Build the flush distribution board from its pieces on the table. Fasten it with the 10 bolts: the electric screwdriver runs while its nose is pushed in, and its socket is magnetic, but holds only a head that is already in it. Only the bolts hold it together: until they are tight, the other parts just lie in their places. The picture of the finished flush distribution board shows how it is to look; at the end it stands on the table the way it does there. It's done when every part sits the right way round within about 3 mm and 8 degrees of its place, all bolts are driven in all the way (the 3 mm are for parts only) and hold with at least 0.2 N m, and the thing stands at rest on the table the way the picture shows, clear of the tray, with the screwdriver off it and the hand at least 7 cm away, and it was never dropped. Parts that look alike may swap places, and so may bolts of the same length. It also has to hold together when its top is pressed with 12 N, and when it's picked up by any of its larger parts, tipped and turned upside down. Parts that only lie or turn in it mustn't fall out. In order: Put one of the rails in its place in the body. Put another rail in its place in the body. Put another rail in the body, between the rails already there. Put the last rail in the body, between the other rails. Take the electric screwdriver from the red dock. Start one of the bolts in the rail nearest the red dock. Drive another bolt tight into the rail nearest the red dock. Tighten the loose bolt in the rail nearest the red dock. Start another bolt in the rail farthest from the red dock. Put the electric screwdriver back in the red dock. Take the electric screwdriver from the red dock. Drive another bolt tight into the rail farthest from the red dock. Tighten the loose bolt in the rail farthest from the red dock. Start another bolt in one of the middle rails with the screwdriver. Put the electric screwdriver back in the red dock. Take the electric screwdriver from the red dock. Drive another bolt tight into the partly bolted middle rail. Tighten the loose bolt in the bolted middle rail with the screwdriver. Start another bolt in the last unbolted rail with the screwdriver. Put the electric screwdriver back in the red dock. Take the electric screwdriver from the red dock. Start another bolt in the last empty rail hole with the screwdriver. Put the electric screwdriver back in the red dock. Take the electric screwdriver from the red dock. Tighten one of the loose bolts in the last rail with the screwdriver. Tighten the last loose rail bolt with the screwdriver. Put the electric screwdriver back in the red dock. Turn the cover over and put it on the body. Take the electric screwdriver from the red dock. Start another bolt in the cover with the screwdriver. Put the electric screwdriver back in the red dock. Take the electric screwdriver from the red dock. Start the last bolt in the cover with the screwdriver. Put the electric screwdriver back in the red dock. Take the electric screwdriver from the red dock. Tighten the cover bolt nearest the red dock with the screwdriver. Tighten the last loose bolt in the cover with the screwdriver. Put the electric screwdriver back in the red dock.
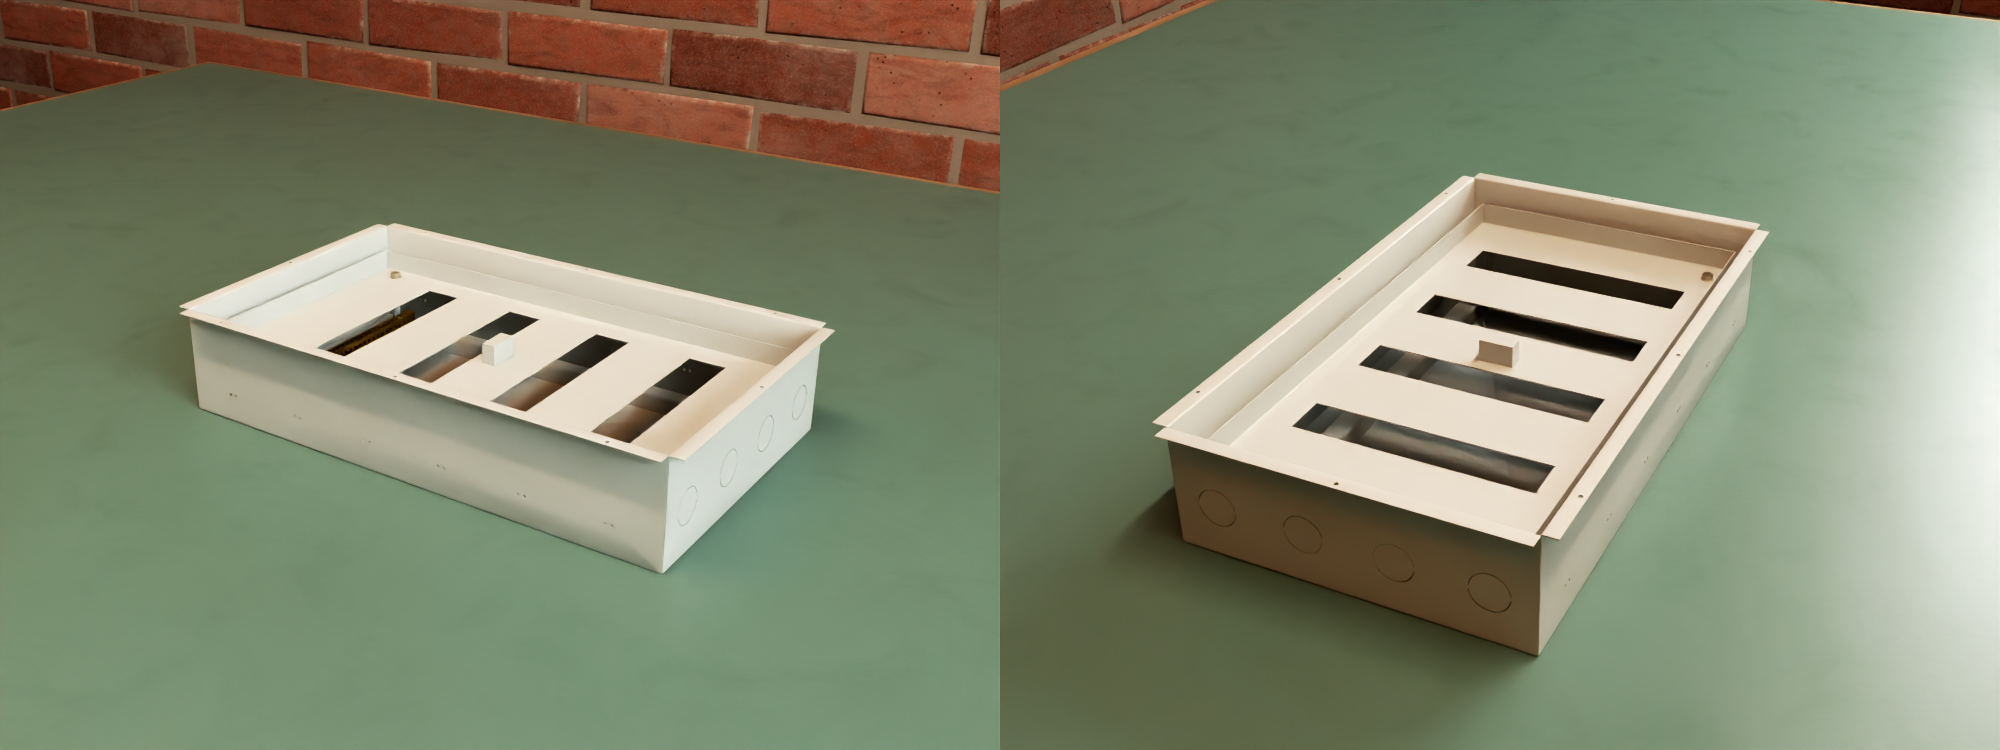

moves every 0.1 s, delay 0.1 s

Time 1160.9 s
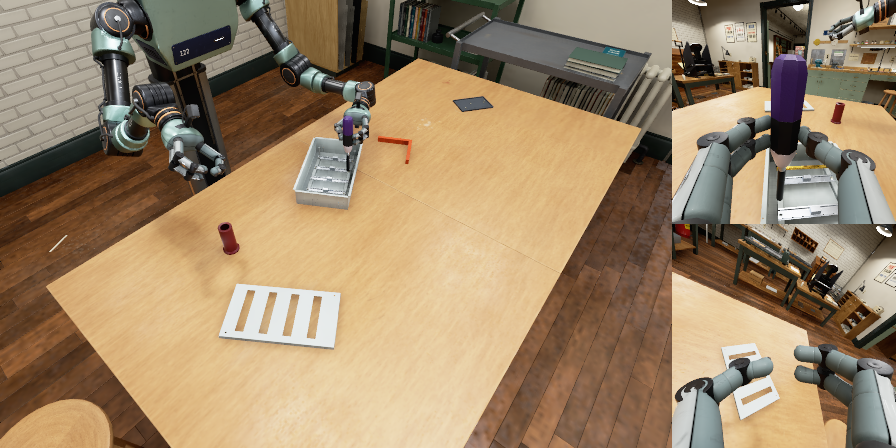C546 R433628410560535428446452431020t500481629i512518631m488518631e345656487 L508674511470509405405501530024t500522645i512481646m488480646e460664613

L499514501
L499507501
hold
Lm500517494
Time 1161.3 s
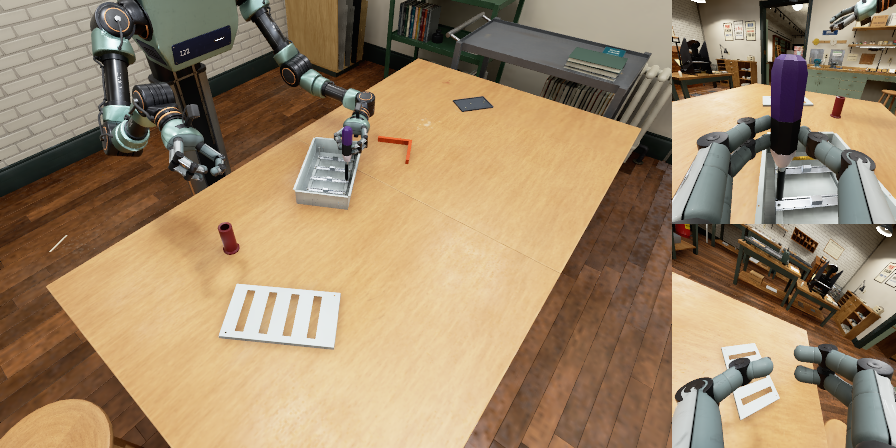C546 R433628410560535428446452431020t500481629i512518631m488518631e345656487 L508681510470509405405500530024t500522645i512481646m488480646e460664612

hold
hold
hold
hold
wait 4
